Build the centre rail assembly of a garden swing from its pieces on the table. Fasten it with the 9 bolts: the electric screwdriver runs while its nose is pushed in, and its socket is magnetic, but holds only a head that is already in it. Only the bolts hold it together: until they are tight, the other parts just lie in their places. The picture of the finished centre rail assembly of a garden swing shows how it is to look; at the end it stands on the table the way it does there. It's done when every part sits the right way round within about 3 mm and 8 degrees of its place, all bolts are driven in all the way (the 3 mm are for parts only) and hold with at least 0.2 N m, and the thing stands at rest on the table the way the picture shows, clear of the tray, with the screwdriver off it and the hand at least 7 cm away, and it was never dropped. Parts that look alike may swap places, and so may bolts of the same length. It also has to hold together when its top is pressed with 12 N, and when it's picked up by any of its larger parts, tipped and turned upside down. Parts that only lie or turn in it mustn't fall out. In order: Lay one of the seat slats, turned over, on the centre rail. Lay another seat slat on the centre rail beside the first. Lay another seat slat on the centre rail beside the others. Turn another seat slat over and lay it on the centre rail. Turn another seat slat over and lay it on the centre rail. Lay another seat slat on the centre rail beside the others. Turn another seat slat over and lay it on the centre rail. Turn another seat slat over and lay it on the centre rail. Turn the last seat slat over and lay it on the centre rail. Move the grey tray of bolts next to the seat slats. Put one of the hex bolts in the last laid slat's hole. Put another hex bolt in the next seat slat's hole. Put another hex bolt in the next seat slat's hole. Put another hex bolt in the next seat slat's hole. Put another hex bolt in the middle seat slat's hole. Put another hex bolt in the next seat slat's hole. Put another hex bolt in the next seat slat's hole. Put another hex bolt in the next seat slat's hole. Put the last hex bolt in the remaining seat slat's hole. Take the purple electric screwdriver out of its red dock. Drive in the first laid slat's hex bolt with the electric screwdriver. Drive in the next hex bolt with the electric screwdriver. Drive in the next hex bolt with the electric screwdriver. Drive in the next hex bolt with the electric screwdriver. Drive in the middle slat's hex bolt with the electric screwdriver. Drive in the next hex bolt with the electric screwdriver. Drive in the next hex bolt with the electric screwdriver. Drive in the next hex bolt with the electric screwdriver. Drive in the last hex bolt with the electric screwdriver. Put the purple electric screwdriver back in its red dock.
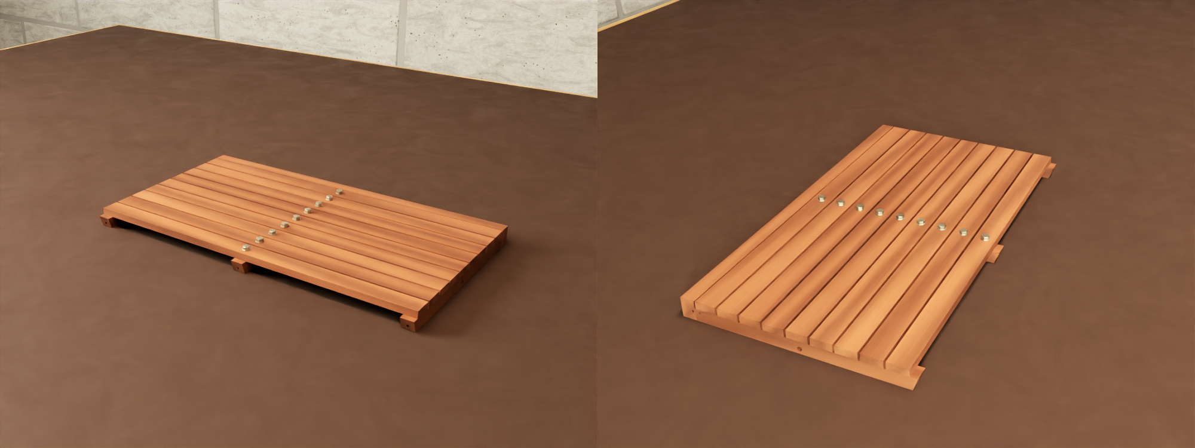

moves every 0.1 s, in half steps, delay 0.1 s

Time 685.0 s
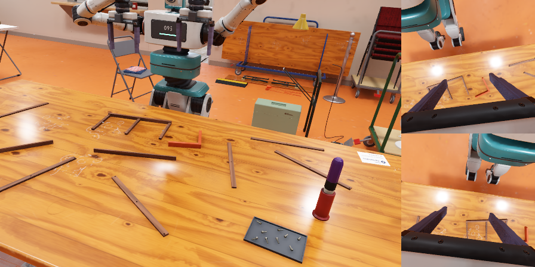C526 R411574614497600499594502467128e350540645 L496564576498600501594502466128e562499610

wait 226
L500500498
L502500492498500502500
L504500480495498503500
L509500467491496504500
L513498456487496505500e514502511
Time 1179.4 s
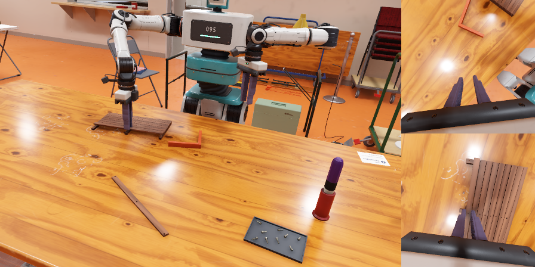C526 R430639534501600498515502599015e411539598 L553603538500600498449502586030e626535554

hold
R500502500
hold
hold
hold
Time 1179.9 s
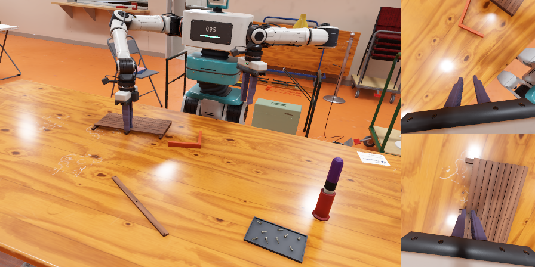C526 R430640534501600498515502599015e411539598 L553603538500600498449502586030e626535554

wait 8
R500500500500500500515
R500500500500500500506
hold
hold
hold
hold
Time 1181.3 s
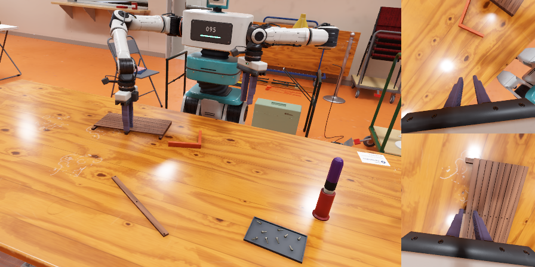C526 R430640534501600498515502599021e411539598 L553603538500600498449502586030e626535554

R500496500500500500510
R500482500
R500468500500500500523
R502466500e499474504
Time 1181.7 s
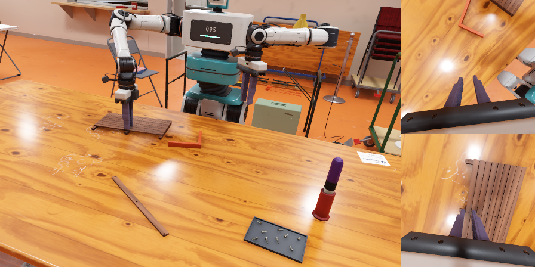C526 R430638534501600498515502599021e411538598 L553603538500600498449502586030e626535554

R502468500
R500482500
hold
hold
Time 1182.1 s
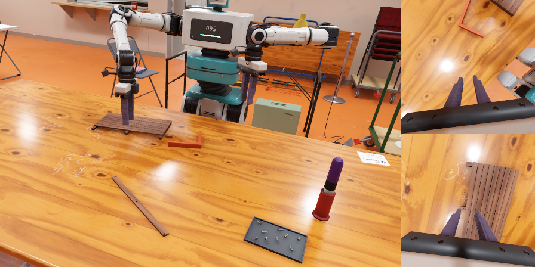C526 R430632534501600498515502599044e410534599 L553603538500600498449502586030e626534554

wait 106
R500498500
R501490504500494500500
R502480509500486500500
R503476517500476500500
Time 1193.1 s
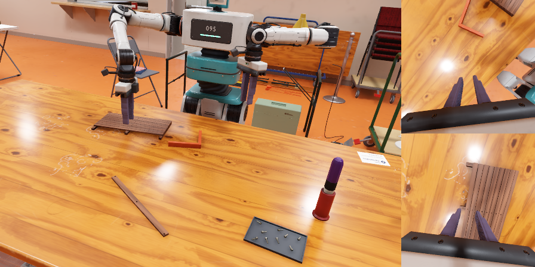C526 R431631535501600498512502599044e410534599 L553603538500600498449502586030e626534554

R501476523500468500500
R501476527500462500500
R504480531500458500500
R505480534500456500500
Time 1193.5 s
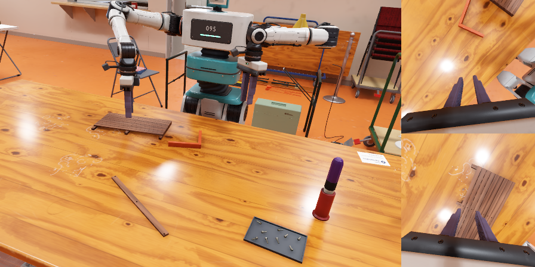C526 R431625540502600498486503599044e407530604 L553603538500600498449502586030e626534554

R505482536502456500500
R503480533502456498500
R503480533502456498500
R503480535500458500500
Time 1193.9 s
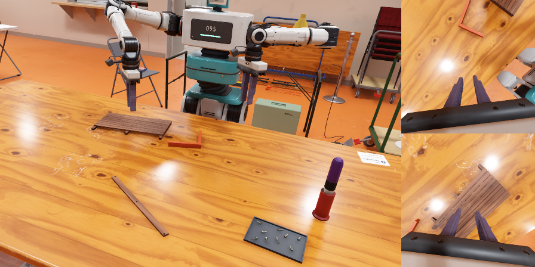C526 R431621548503600499453502588044e402528610 L553603538500600498449502586030e626534554

R503480533500458500500
R505480534502456500500
R506480532502456500500
R504482531500456500500e490488527
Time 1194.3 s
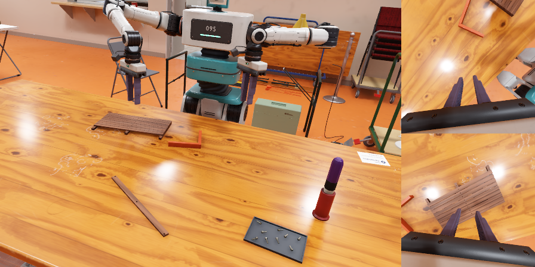C526 R432616555502600500426502568044e399526616 L553603538500600498449502586030e626534554

R503482533500456500500
R503480533502456500500
R504480531502456498500
R503482533500456498500
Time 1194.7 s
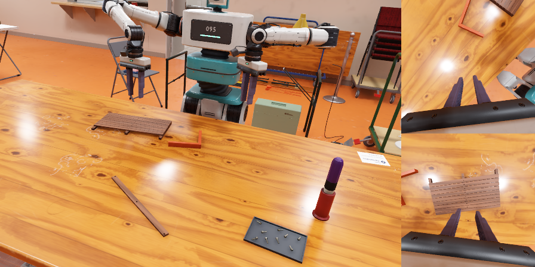C526 R432612562502600501408502539044e396524623 L553603538500600498449502586030e626534554

R503480533500458500500
R504480531500458500500
R506484532502456500500
R503484533502456500500
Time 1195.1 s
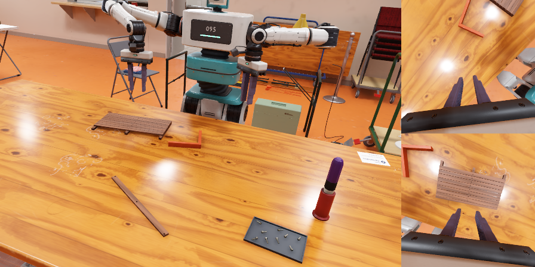C526 R433608569502600501400502506044e393524630 L553603538500600498449502586030e626534554

R503482533502456500500e494496529
R504484529500460500500
R503486527500468500500
R502488521502476498500
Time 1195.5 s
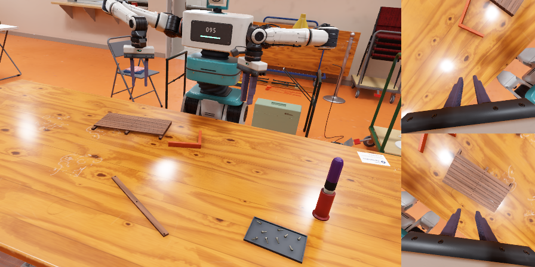C526 R434604575501600501404502474044e392524636 L553603538500600498449502586030e626535554

R501492513502484498500
hold
R500500502
R500500502500500500500
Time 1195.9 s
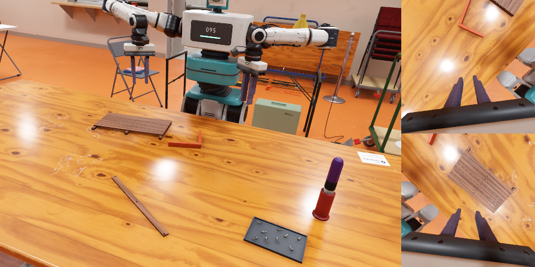C526 R434603578502600502407502464044e391525638 L553603538500600498449502586030e626535554

R500500500
hold
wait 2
R500500502 L498500500 B500500497
R497500505500502500500 L494500499500502500500 B500500491
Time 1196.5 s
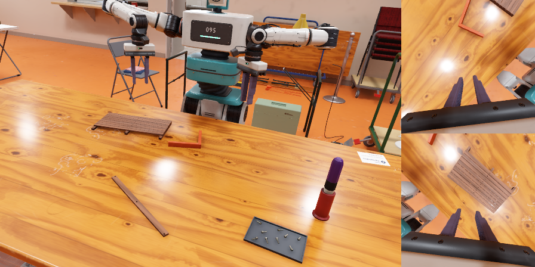C526 R434603578502600502407502464044e391525638 L552603538500600498450502586030e626535554

R492500511500504500500 L486500497500504500500 B500500484
R487502516500506500500 L480500496498504500500 B500500477
R486500520500506500500 L478500496498506500500 B500500470
R488500520500506500500 L477500495500506500500 B500500464
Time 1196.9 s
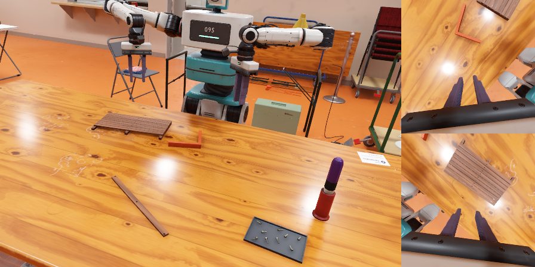C526 R428603586502600502404502473044e390526648 L543604536500600498457502590030e619535548

R490500520500506500500 L476500497500506500500 B500500458
R490500520 L478500499500506500500 B500500452
R490500518500504500500 L480500500500506500500 B500500446
R492500519500506500500 L482500500500504500500 B500500441
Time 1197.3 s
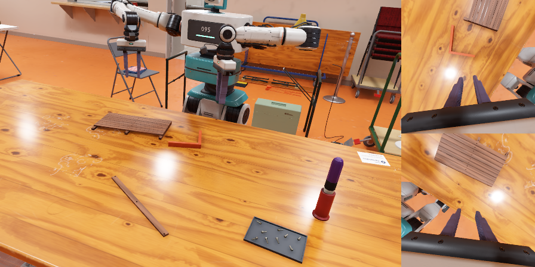C526 R419603605502600502401503490044e391528671 L523603535500600498475502597030e601534534

R494500519502506500500 L481500502500504500500 B500500437
R496500518502504500500 L483498503500504500500 B500500433
R497500514500504500500 L485498503500504500500e486490497 B500500429
R497500514 L487500503500504502500 B500500426
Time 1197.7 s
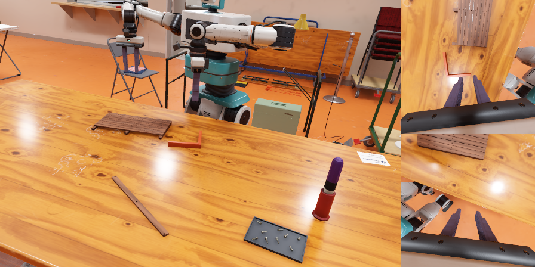C526 R412603631503600501401502514044e399530701 L496603538500600498498502600030e573534521

R499502514500502500500 L487500503500504502500 B500500423
R500502510502504500500 L489502504 B500500421
R500498508 L491500504500502500500 B500500419
R501498506 L495500503 B500500418
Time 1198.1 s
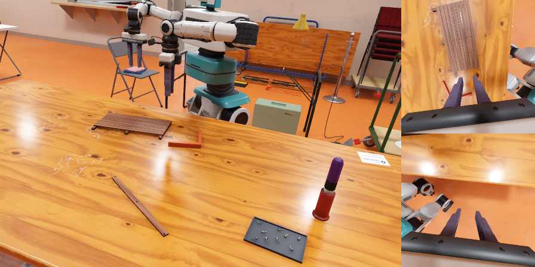C526 R412603661503600501408502540044e418531732 L469604550499600498524502597030e539532514

R501500506 L497498504 B500500418
B500500419
L500500500 B500500419
R500500498 B500500420
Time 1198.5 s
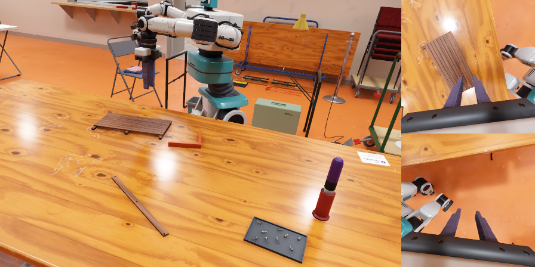C526 R420603690503600500422502562044e444531757 L446603568499600499549502587030e504532515

R499500496 L502500498 B500500423
R497500493 L503500495 B500500425
R497500493500498500500 L504500493500498502500 B500500428
R495500493 L506500493 B500500432
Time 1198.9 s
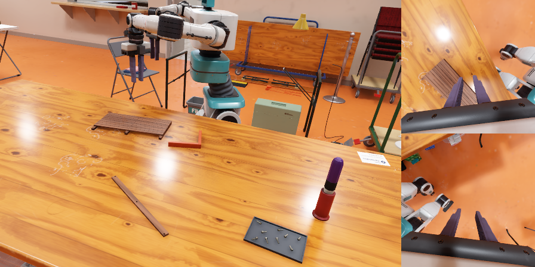C526 R433603713503600499439502579044e472531773 L430603588498600499568502574030e474532523

R493500492500498500500 L506500489500498500500 B500500436
R492498490500496500500 L505500487500496500500 B500500440
R490498490500496500500 L507500487500496500500 B500500445
R488500487500496500500 L507500485500496500500 B500500451
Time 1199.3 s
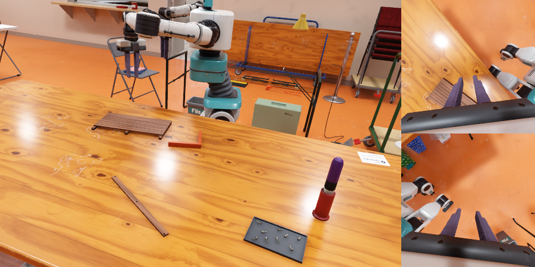C526 R446603728503600499453502588044e497530780 L421603605498600499579502561030e452533534

R486500487500496500500 L506500483500496500500 B500500457
R484500487500494500500 L506500481500494500500 B500500463
R484500487500494500500 L506500479500494500500 B500500469
R484500487500496500500 L506500479500494500500 B500500475
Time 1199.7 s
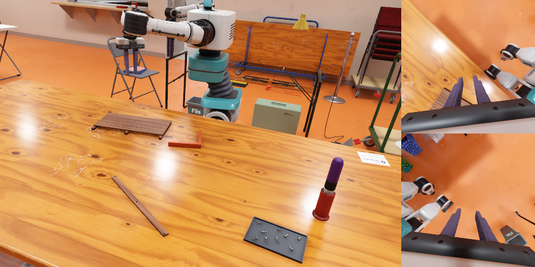C526 R454603735503600498461503592044e511528782 L418603615498600499584502554030e440533542

R484500487500496500500 L506500479500494500500 B500500482
R482500486500494500500 L504500478500496500500 B500500489
R481500484500494500500 L505500477500494500500
R483500484500494500500e476484489 L506500479500494500500
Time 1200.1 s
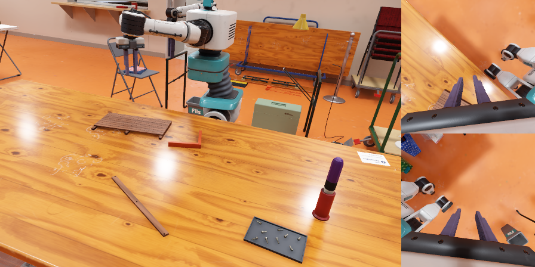C526 R455603735503600498462503592044e514526781 L418603615498600499585502553030e437534543

R486500489 L506500483500496500500
R491498494500498500500 L504500491
hold
hold
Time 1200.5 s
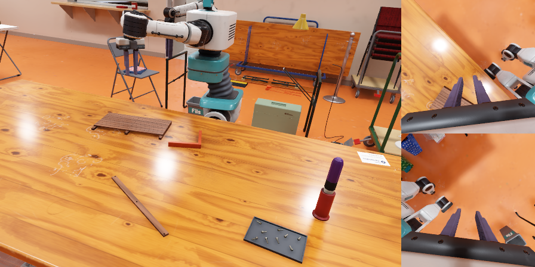C526 R452603733503600499459503591044e510524779 L419603612498600500583502555030e439535540

hold
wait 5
B502500500
L500500502 B511500497
R504500503 L497500505 B524500494
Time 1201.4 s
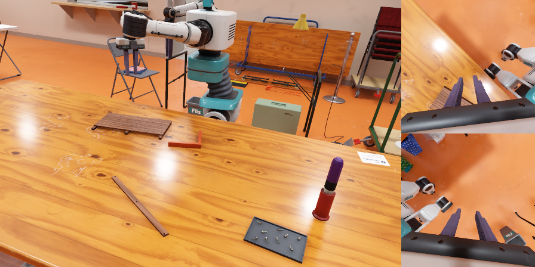C526 R452603733503600499459503591044e509524779 L419603612498600499583502555030e439535540

R503502507500502500500 L494502509500502500500 B538500491
R503502507 L494502509 B549499489
R505502505500502498500 L496502509500502498500 B555499487
R505502505 L496500507500502498500 B558499486
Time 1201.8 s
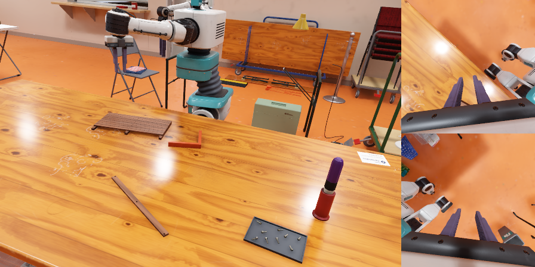C526 R438602741502600499463502593044e500524785 L400603623497600500586502552030e421535548

R504500503498502500500 L497500504500502500500 B557500486
B553500487
L502500498 B545499489
R498500498 L503498496 B534499492
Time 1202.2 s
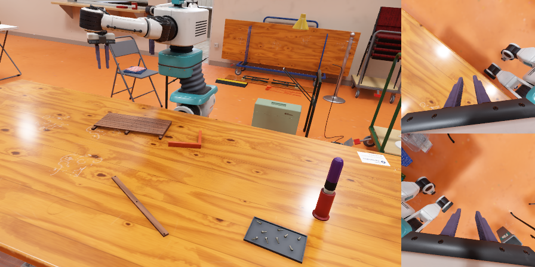C526 R419603753503600498468503595044e483525793 L374603636498600500588502547030e392535561

R495500497502498500500 L504498493500498500500 B520500495
R493498492 L504498489 B507500499
R490496488500496500500 L508498483500496502500 B500500509
R482498486500492502500 L507498477500494502500 B499500522
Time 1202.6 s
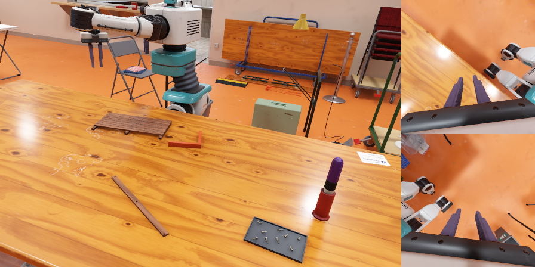C526 R411603755503600498468503595044e473524797 L368603638498600500588502547030e381535565

R472500480500490500500 L507502465500490500500 B500500536
R467500473500490500500 L510502459500488500500 B500500548
R469500471500490500500 L514500460500490500500 B500500557
R475500472500490500500 L516498464500492500500 B501500564
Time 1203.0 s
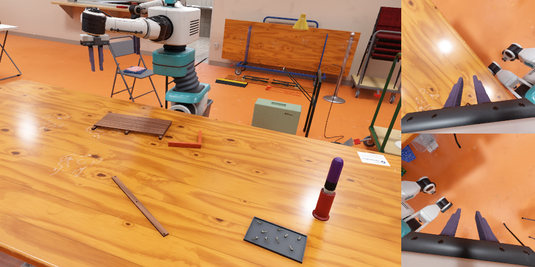C526 R395603741503600499450503586044e453523793 L375603617498600499577503564030e398536550

R480500477500492500500 L514500472500492500500 B501500570
R485500483500494502500 L510500480500494500500 B500500572
R492500488 L508500489500496500500 B500500569
R500500498 L502500500 B500500564
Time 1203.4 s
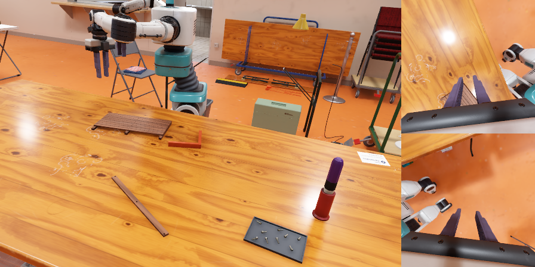C526 R377603716504600500428503570044e420522780 L390603592498600499557502582030e430538532

R504500509500502500500 L492500507500502498500 B500500558
R507500518500504500500 L487500514500506498500 B500500548
R509500524500508500500 L482500519498508500500 B500500536
R513500533500510500500 L476500526498508500500 B500500523
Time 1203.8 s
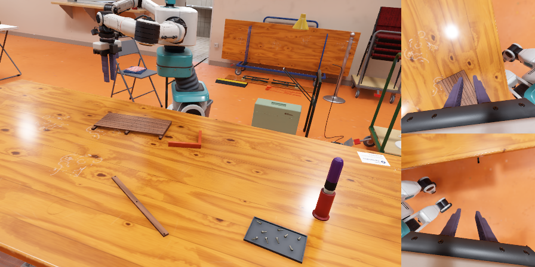C526 R370603701503600500419503559044e400522769 L401603580498600499545502589030e453538526

R516500540500510500500 L469500530500510500500
R516500540500510500500e532504535 L469500530500512500500
R513502533500510500500 L476500526500510500500
R507500518 L487500516
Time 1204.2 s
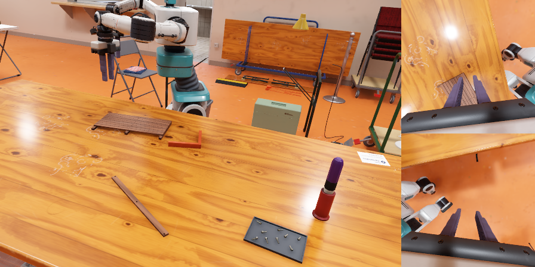C526 R372603707503600500422503563044e402523773 L397603584499600498550502587030e449536528

R503500507
L498500500
hold
hold
hold
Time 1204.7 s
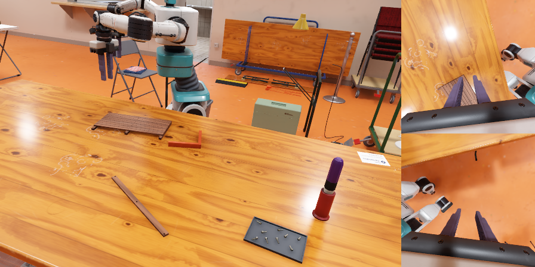C526 R373603708503600500423503564044e404524775 L396603585498600498551502586030e446536529

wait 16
L501500494500498500500
L502504472496488497500
L505508446495476497500
L508512422493468494500
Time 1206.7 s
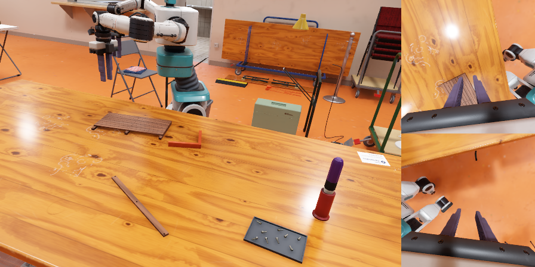C526 R373603708503600500423503564044e404524775 L396604581500600497545503589030e447536528

L509512406491462494500
L511512400489458496500
L513514397487456495500
L512516394485456495500
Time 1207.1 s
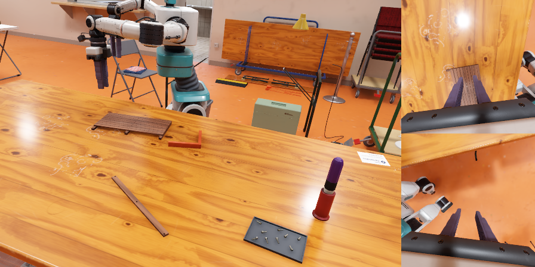C526 R373603708503600500423503564044e404524775 L399607560506599491516508598030e457539525

L510516394484456497500
L509516396484456499500e523502497
L509514396484458499500
L513512397482456500500
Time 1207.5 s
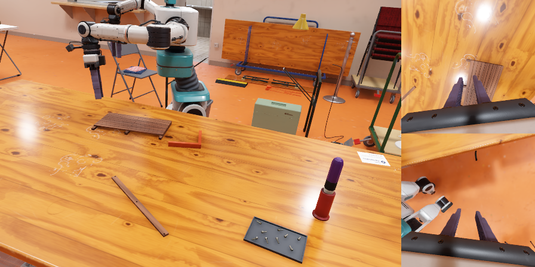C526 R373603708503600500423503564044e404524775 L401611537513598483483519597030e463541524

L519514398482454500500
L521514400479454502500
L524516403477454503500
L528516406477452503500
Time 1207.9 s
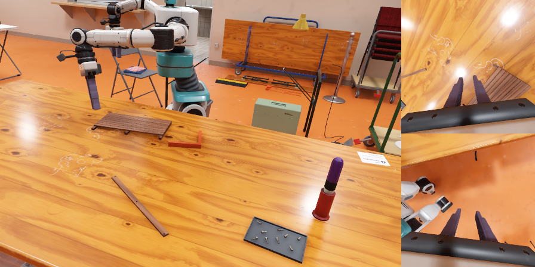C526 R373603708503600500423503564044e404524775 L405614514520595475450531581030e467542523

L534516407476450505500
L534516407474452507500
L534514407474454507500
L531514408474454507500e496498501
